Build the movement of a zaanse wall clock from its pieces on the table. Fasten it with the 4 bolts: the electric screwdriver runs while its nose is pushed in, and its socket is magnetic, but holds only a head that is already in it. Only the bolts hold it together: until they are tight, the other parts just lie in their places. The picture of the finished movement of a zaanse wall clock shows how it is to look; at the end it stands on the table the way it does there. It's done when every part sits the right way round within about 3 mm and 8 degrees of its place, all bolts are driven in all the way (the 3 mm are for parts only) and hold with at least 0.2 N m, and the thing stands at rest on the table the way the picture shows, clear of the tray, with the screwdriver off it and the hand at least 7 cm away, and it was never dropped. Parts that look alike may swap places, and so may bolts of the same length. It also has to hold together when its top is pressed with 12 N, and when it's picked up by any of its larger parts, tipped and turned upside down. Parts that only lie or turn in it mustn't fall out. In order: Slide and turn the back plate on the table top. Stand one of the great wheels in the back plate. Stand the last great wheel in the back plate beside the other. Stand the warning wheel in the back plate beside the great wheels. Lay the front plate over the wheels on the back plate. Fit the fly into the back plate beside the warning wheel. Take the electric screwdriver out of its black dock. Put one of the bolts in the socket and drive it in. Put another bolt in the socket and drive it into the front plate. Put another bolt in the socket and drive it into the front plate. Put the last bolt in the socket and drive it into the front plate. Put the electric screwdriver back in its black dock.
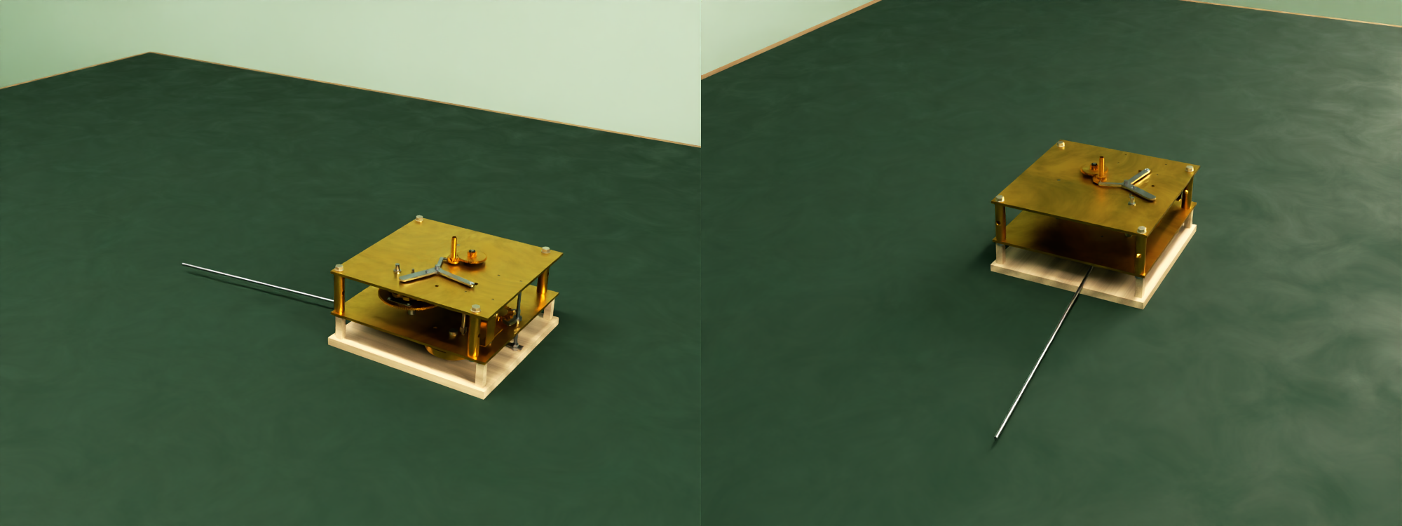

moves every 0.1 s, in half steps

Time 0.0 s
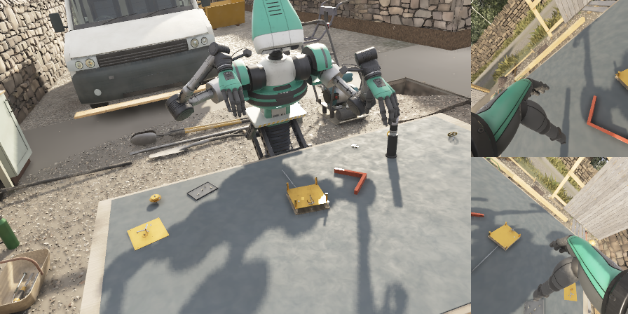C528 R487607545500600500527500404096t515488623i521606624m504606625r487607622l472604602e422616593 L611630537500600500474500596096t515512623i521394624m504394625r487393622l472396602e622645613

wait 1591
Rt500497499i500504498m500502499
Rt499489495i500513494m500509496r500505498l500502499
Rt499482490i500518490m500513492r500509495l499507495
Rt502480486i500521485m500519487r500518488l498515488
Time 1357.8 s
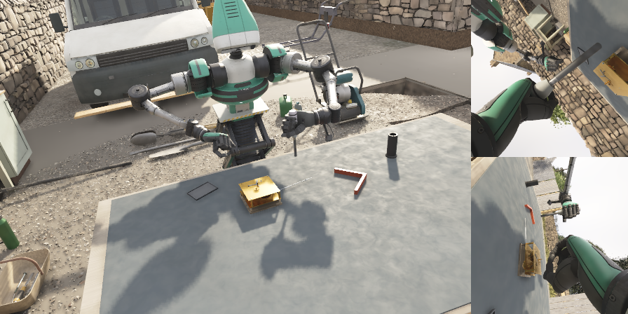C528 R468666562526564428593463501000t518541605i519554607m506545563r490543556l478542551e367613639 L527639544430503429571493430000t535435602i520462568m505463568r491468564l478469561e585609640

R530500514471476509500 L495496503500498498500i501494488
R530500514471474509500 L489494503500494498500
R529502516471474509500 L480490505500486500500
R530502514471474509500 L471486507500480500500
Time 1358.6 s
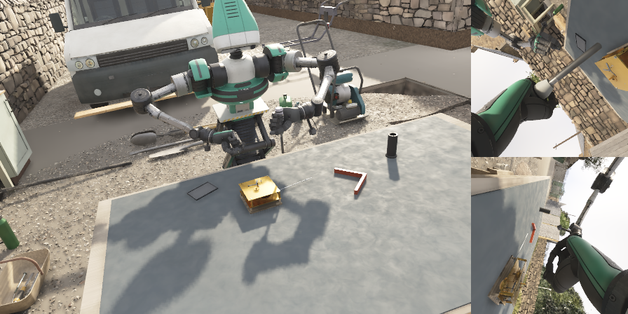C528 R481666567546537419588485544000t518541605i519554607m506545563r490543556l478542551e371616633 L515635546450504414586493450000t535435602i520462568m505463568r491468564l478469560e594605648

R530504503475478508500 L439478513500464500500m501493489
R530504495480482507500 L439480513502464500500
R527504490484486506500 L437478513502464499500r500490491
R524502487489492503500 L437478513500466498500
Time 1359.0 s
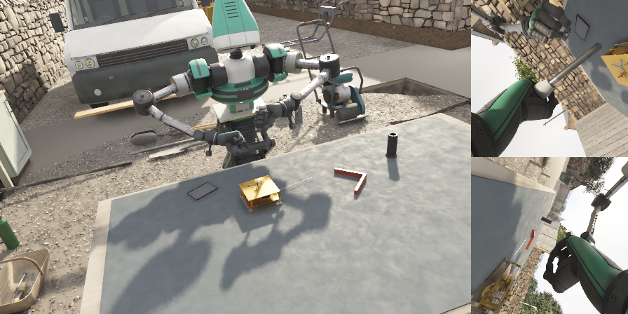C528 R487667567555527421582498557000t518541605i519554607m506545563r490543556l478542551e374616627 L504631547473504404596493473000t535435602i520462568m506463568r491468564l478469560e595611649

R516502487495496503500 L439478513500466498500m500493489
R511502490 L446482511500468498500e455598480
R505500495 L454486509500472500500e451584481
L465496508502478500500
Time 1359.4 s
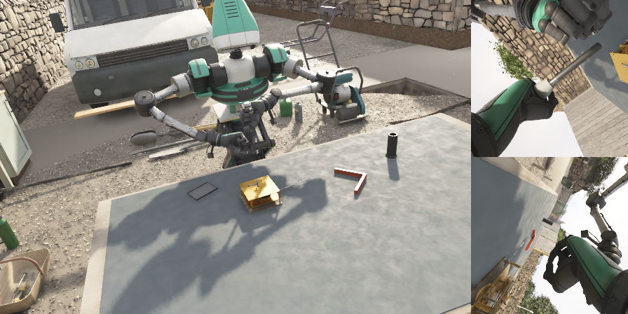C528 R490668565557526422581500559000t518541605i519554607m506545563r490543556l478542551e377617624 L494628549495505400599491494000t535435601i520462568m506463568r491468564l478469560e587628645

R500498500 L476502506500484502500t498496498m499493489
L486508505500490502500r499490491
L495510503
L498506501t499496498
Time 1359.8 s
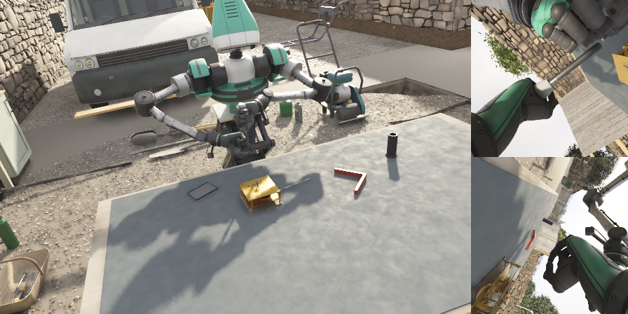C528 R490667565556526422581500559000t518541605i519554607m506545563r490543556l478542551e377617624 L491629550503505400600492502000t535435602i520462568m505463568r491468564l478469560e583635644

hold
Li502494488r498490491
hold
Ri500497498
hold
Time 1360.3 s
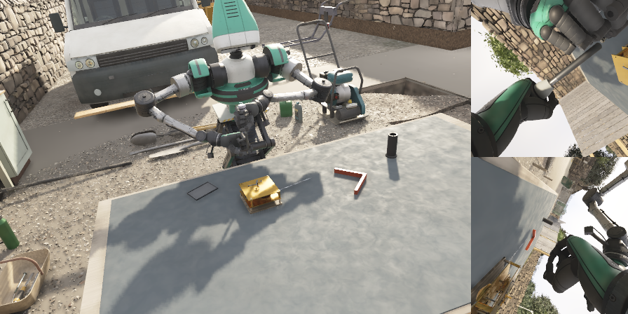C528 R490667565556526422581500558000t518541605i519554607m506545563r490543556l478542551e377617624 L490630550502505400600492502000t535435602i520462568m505463568r491468564l478469560e582635644

hold
Ri500498499
Rt500502499m500500501r500499501l500500501 Li501494488
Rt500501500i500499500m500499502r500499502
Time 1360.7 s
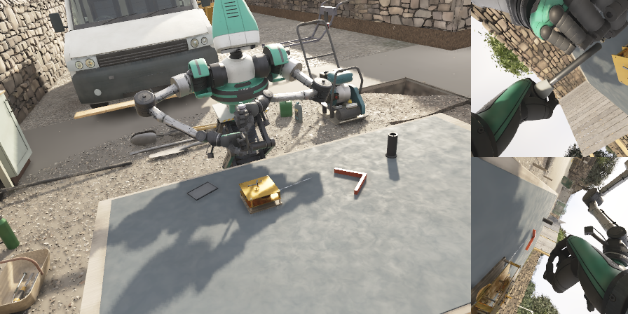C528 R490667565556526422581500558000t518541605i519554607m506545563r490543556l478542551e377617624 L490630550502505400600492502000t535435602i520462568m505463568r491468564l478469560e582635644

Rm500499503r500499502l501499502 Lt499495497
Rm500499503r500499503l501499503 Lr499490491
Rm500500503l501499503
Rm500500503r500499503
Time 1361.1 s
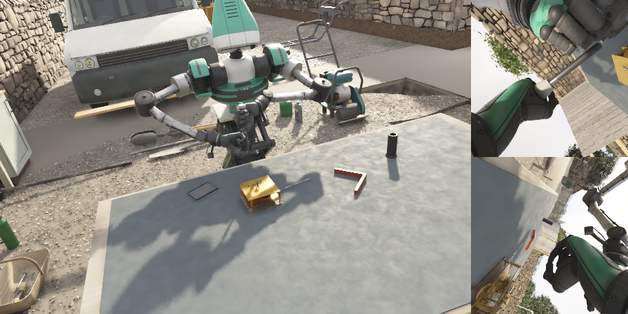C528 R490667565556526422581500558000t518541606i519554607m506544566r490542559l479541554e377617624 L490630550502505400600492502000t535435602i520462568m505463568r491468564l478469560e582635644

Rm500500503l500499502
hold
Rm500500502r500500501 Lm500493490
Rt499500500r500500501
Rt499500500r500500501l500500501
